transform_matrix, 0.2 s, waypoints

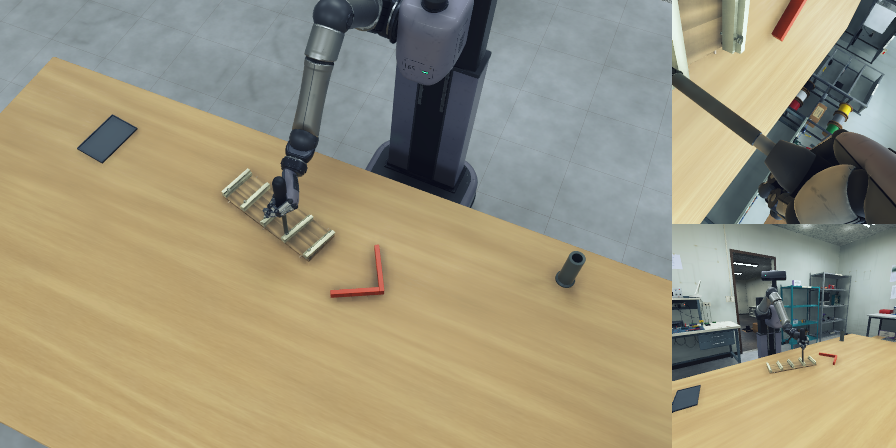R 664 -158 143, 76 -52 -40, 54 84 -6, 0, tips 13 39 101, 20 39 104, 4 32 98, -9 33 66. Base. Camera 1404 405 1552, -47 -24 -85, -44 90 -1
matrix: -0.364 0.544 0.756 0.664 0.177 0.837 -0.518 -0.158 -0.914 -0.055 -0.401 0.143; gripper: 0.000; thumb: 0.013 0.039 0.101; index: 0.020 0.039 0.104; middle: 0.004 0.032 0.098; ring: -0.009 0.033 0.066
base: 0.000 0.000 0.000

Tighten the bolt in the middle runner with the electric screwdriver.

matrix: -0.365 0.543 0.756 0.668 0.175 0.838 -0.517 -0.144 -0.914 -0.056 -0.401 0.145; thumb: 0.012 0.057 0.092; index: 0.013 0.020 0.093; middle: 0.003 0.028 0.096; ring: -0.009 0.034 0.055
